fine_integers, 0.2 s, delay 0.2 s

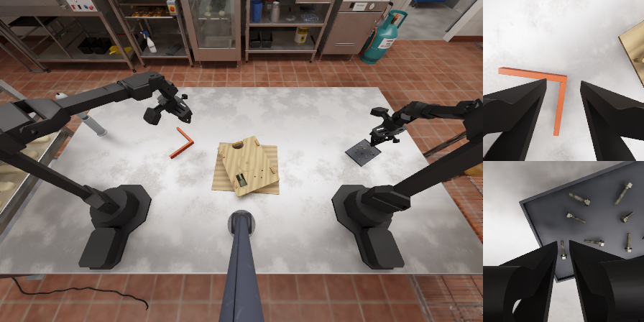R 360 -625 791, -1 0 -100, -29 96 1, 10. L 398 236 909, 14 -12 -98, -64 -77 0, 30. Head 0 60. Camera -93 0 1412, 50 0 -87, 0 -100 0
35985,-62527,79127,4549,-31018,-73,1042,39810,23638,90865,28838,-10522,2724,3029,6,10462

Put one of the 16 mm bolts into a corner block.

36081,-62578,78344,4551,-31018,-73,1053,39807,23637,90849,28838,-10522,2724,3029,6,10462
